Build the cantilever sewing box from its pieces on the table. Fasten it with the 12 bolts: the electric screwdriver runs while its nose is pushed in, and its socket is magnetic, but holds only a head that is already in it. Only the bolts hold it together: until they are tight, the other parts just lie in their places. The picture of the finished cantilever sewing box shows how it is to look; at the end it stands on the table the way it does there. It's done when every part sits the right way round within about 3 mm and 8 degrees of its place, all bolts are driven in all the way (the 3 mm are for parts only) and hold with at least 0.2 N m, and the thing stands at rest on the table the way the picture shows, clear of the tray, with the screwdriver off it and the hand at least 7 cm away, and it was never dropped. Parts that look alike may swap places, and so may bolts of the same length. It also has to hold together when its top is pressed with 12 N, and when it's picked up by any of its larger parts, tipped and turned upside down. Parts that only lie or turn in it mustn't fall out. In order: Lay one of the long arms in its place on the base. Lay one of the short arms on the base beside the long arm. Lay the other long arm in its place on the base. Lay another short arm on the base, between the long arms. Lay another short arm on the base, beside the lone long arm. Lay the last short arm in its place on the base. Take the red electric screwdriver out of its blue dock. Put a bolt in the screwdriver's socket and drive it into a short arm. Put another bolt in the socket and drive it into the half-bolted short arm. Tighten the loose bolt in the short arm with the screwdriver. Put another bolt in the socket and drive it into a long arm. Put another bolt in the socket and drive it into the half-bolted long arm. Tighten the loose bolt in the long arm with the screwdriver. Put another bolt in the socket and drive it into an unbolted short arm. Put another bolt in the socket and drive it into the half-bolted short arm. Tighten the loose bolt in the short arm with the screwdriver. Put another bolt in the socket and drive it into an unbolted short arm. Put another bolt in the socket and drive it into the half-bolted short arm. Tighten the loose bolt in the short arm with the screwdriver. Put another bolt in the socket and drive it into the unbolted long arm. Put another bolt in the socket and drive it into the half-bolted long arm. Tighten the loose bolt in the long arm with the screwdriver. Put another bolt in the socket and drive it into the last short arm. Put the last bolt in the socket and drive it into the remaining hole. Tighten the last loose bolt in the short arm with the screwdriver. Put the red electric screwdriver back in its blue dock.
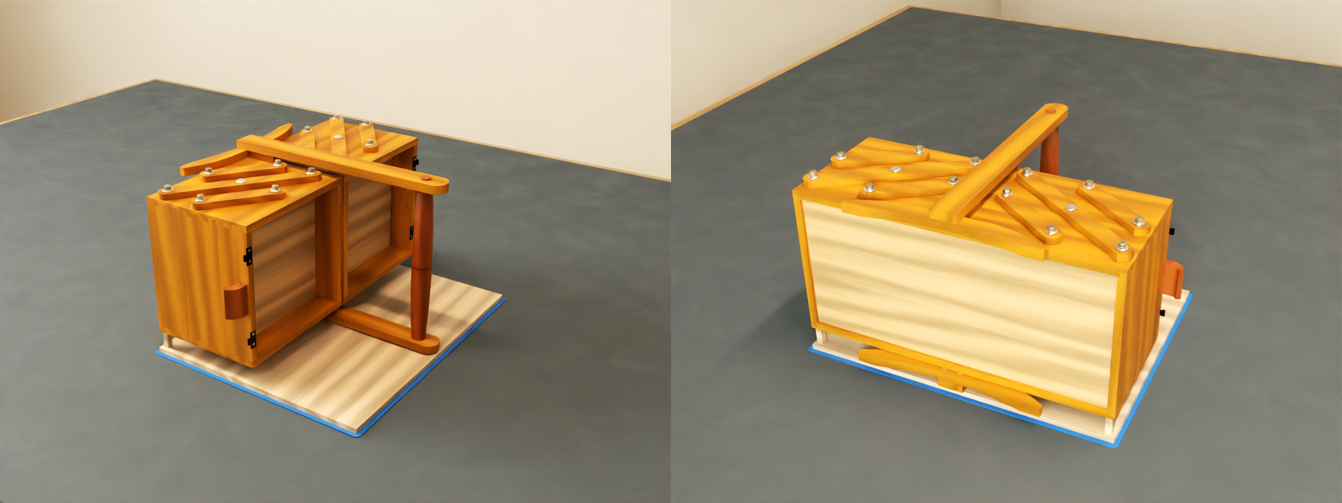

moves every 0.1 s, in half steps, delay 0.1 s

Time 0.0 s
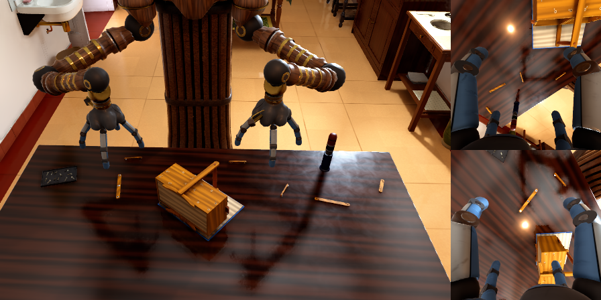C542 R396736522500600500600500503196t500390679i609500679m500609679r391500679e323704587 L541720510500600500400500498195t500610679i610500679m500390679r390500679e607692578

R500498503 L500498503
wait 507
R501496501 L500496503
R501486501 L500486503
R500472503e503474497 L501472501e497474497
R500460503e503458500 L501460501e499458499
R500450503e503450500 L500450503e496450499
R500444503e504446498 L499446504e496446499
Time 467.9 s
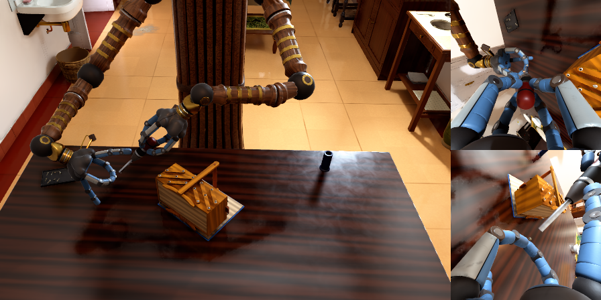C542 R396766506584554495506481402000t500493663i638500664m500506663r362500664e358714612 L431731516428567481544565562028t500523678i523499677m500476678r475500678e577698570

Lt496474484
Lt496474483
Lt496474483
Lt496474483i465501476
Lt496474483
Lt496474483
Lt496474483m499544467
Lt496474483
Lt496474483
Lt496474483
Rt500503497 Lt496474483r542497470
Lt496474483
Lt496474483
L500500503t496474483r541497471
L496506502t496474483
L492510500t496474483
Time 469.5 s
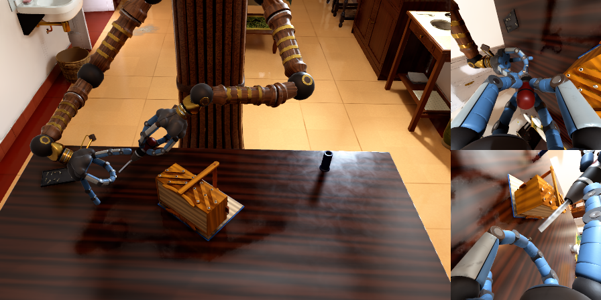C542 R396766506584554495506481402000t500493663i638500664m500506663r362500664e358714612 L430731516428567481544565562028t500523678i523500677m501476678r476500678e576698570

L489512500t496474483
L490510502t496474483
L493506502t496474483i465500476
R500494503 L499502501t496474483
L501498501t496474484
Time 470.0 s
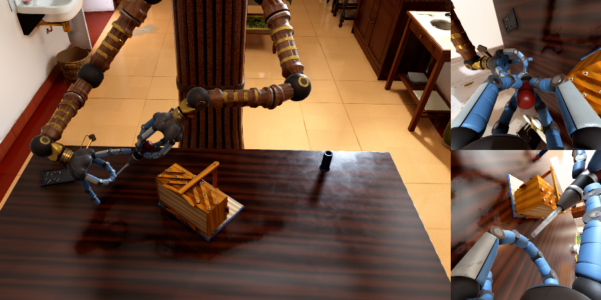C542 R396766506584554495506481402000t500493663i638500664m500506663r362500664e358714612 L427735515428567481544565562028t500523678i523500677m501476678r476500678e573699570

R503496503 Lt496474484m499543468
R503500503 Lt496474484
R503498503 Lt496474483
Rm501496497 Lt496474483m499544467
Lt496474483
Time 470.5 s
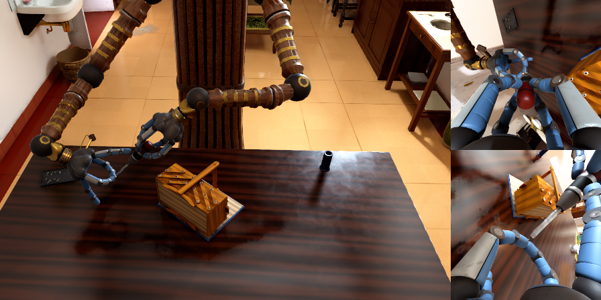C542 R396766506584554495506481402000t500493663i638500664m500506663r362500664e358714612 L427735515428567481544565562028t500523678i523500677m501476678r476500678e573700570

Lt496474484
Lt496474484m498543468
Lt496474484
Lt496474484
Lt496474483
Lt496474483
Lt496474483
Lt496474483
Lt496474483
Lt496474483
Lt496474483
Lt496474484
Lt496474484
Lt496474483
Lt496474483
Lt496474483
Lt496474484i465501476m499543468
Lt496474484
Lt496474483
Lt496474483m499544467
Lt496474484
Lt496474484
Lt496474484m499543468
Lt496474484
Lt496474484
Lt496474484
Lt496474484
L500498503t496474484
L499500501t496474484
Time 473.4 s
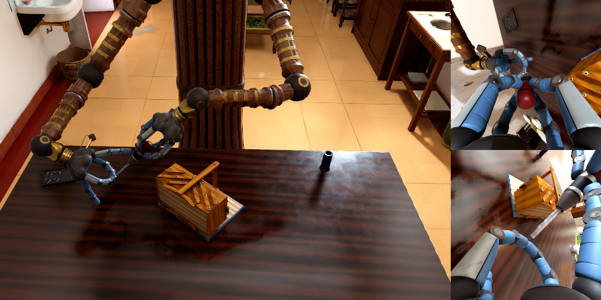C542 R396766506584554495506481402000t500493663i638500664m500506663r362500664e358714612 L427735515428567481544565562028t500523678i523500677m501476678r476500678e573700570

L499500501t496474484
L499498501t496474484
L500498503493506499500t496474483r542497470e498488490
L501498501481516496500t496474483
L503498500477524495500t497474484r541497471
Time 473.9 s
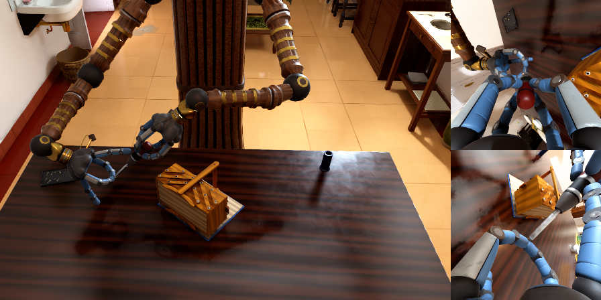C542 R396766506584554495506481402000t500493663i638500664m500506663r362500664e358714612 L426736515428567481545566560028t500523678i523500677m501476678r476500678e573699569

L503496500474526495500t497474484
L503498503473524494500t497474484
L503498503473524494500t497474483i465500476r541497470
L501496501476524494500t497474483r542497470
L501496501476524494500t497474483
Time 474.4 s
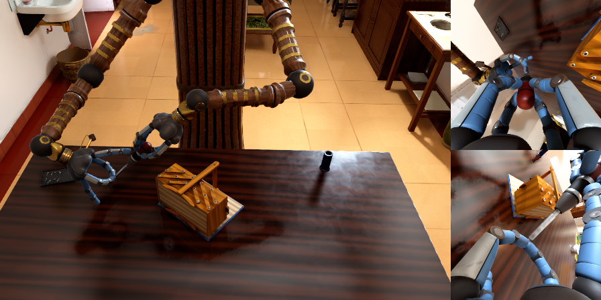C542 R396766506584554495506481402000t500493663i638500664m500506663r362500664e358714612 L426736514428567482560574530028t500523678i523500677m501476678r476500678e574693566

L501496501474526495500t497474484r541497471e498470482
L501498501474526495500t497474484
L501498501474524493500t497474484m498543468
L501498501474524493500t497474484r542498470
L501496501474524495500t497474483
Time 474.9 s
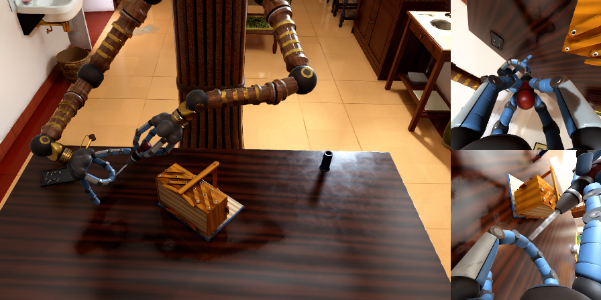C542 R396766506584554495506481402000t500493663i638500664m500506663r362500664e358714612 L426736514428567483568573497028t500523678i523500677m501476678r476500678e575686562

L501496501474524495500t497474484r541497471
L503496503476524494500t497474484
L503496503476524494500t497474484
L501496501476524494500t497474484e494470486
L501496501476524494500t497474483r542497470
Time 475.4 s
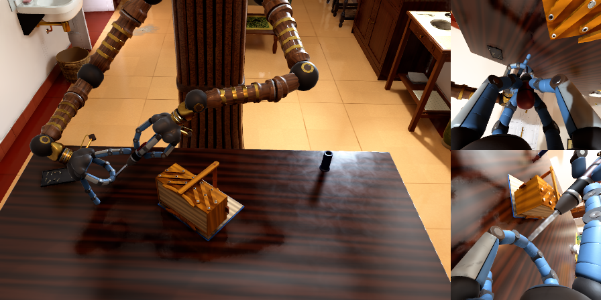C542 R396766506584554495506481402000t500493663i638500664m500506663r362500664e358714613 L426736514428568484568564464028t500523678i523500677m501476678r476500678e575680560

L503496503481518496500t497474483
Rm500497497 L503496503491508498500t497474484r541498471
Lt497474484
Lt497474484
Lt497474484
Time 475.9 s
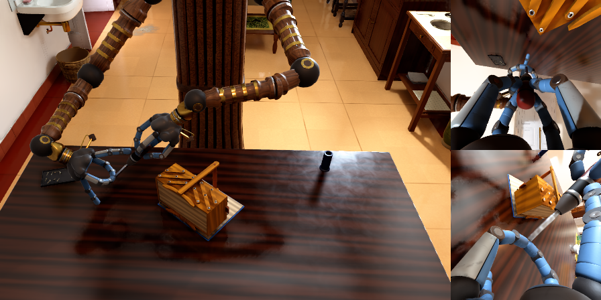C542 R396766506584554495506481402000t500493662i638500664m500507662r362500664e358714613 L426736514429568485564555447028t500523678i523500677m501476678r476500678e575676558

L503498503499500501500t497474484
Lt497474484
Lt497474483r541497470
L502496504509492502500t497474483
L502496504520480505500t497474484
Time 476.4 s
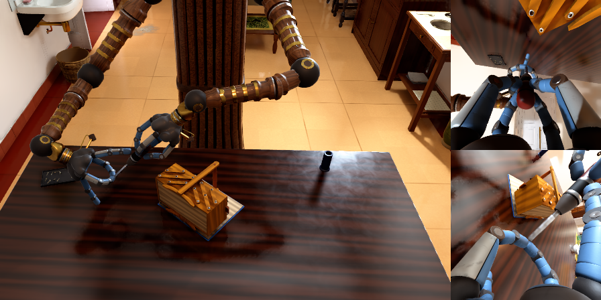C542 R396766506584554495506481402000t500493662i638500664m500507662r362500664e358714613 L426736514428568485564556448028t500523678i523500677m501476678r476500678e575676558

L503496503524476506500t497474484r541497471
L503496503524476506500t497474483
L503498506526474507500t497474484
L502496504526474507500t497473483e496520507
L503498503524476506500t497474484
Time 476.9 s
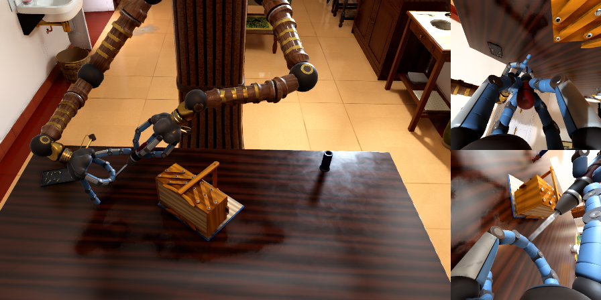C542 R396766506584554495506481402000t500493662i638500664m500507662r362500664e358714613 L426736514428567484569569479028t500523678i523500677m501476678r476500678e575682561

L503498503524476506500t497474484
L504496504526476507500t497474483
L504496504524476509500t497473483
L503496503523474508500t497473483
L502496504524474506500t497474483
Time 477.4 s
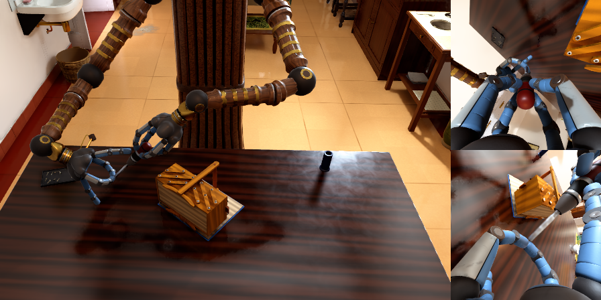C542 R396766506584554495506481402000t500494662i638500664m500507662r362500664e358714613 L426736514427567483566574513028t500523678i523500677m501476678r476500678e575689564

L502496504524476506500t497474484e490516507
L503498506524476506500t497474483
L503496503526476507500t497473483
L502496504526476507500t497473483
L502496504524476506500t497473483
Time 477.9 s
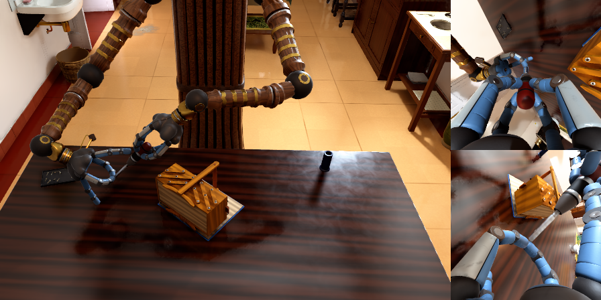C542 R396766506584554495506481402000t500494662i638500664m500507662r362500664e358714612 L426736514428567482554571545028t500523678i523500677m501476678r476500678e574695567

L503496506523476508500t497473483
L503496503514484505500t497473483
L503496503506494503500t497473483r541498471
Lt497474483
Lt497474484
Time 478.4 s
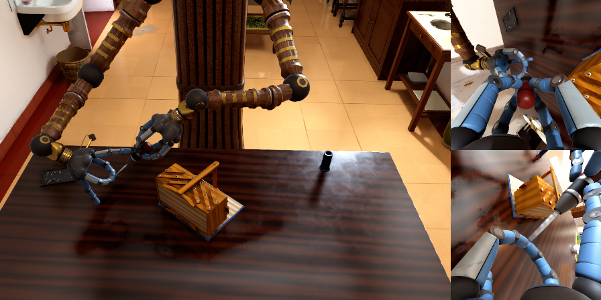C542 R396766506584554495506481402000t500494662i638500664m500507662r362500664e358714612 L426736515428566481544565562028t500523678i523500677m500476678r476500678e572700570

Lt497473483r540497472
Lt497473483
Lt497473483r541497471
Lt497473483
Lt497473483
Lt497473483
Lt497473483
Lt497473483
Lt497473483
Lt497473483m499543468
Lt497473483
Lt497473483
Lt497473483
Lt497473483
Lt497473483
Lt497473483
Lt497473483
Lt497473483
Lt497473483
Lt497473483
L503496503496504499500t497473483
L501498501487512496500t497473483e499480486
L501498501480520495500t497473483
L501496501474524495500t497473483
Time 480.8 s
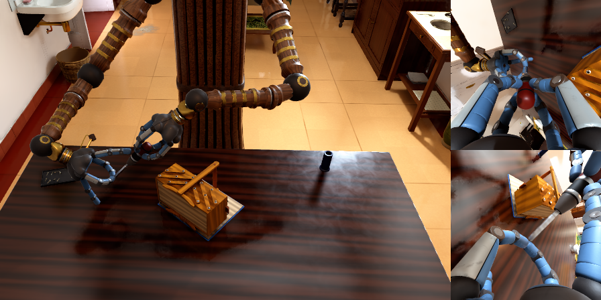C542 R396766506584554495506481402000t500494662i638500664m500507662r362500664e358714612 L426736515428567481547567557028t500523678i523500677m500476678r476500678e573698569

L503498500474524495500t497473483
L501498501476524494500t497473483
L501498501474526493500t497473483
L501498501473526494500t497473483
Rm501496498 L501498501477522495500t497473483e499476486
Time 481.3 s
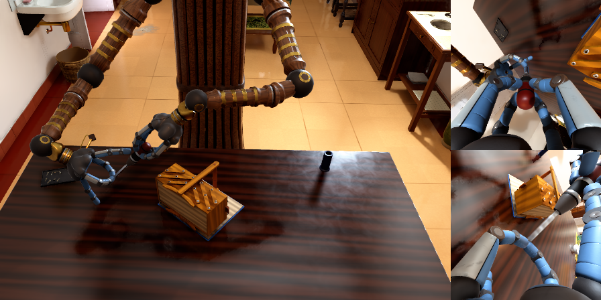C542 R396766506584554495506481402000t500494662i638500664m499507662r362500664e358714612 L426736514428567483562574527028t500523678i523500677m500476678r476500678e574692565

L501496501484514496500t497473483
R503498503t500502499m501498499 L502496504491508498500t497473483r541498471
Rt500500499m500500499 L502496504497504500500t497473483
Rt500499500m500501500 Lt497473483
Rt500498500m500502500 Lt497473483
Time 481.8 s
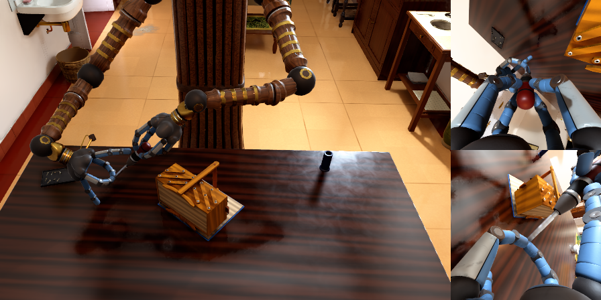C542 R396766506584554495506481402000t500493663i638500664m500507662r362500664e358714612 L426736514428567483567574509028t500523678i523500677m500476678r476500678e574688563

Rt500498500m500503500 Lt497473483
Rt500497500m500503500 L503496503t497473483
Rt500494500i503500498m500506500r497500498 Lt497473483
Ri505500496r495500496 L503496503499500501500t497473483
Ri506500495r494500495 Lt497473483
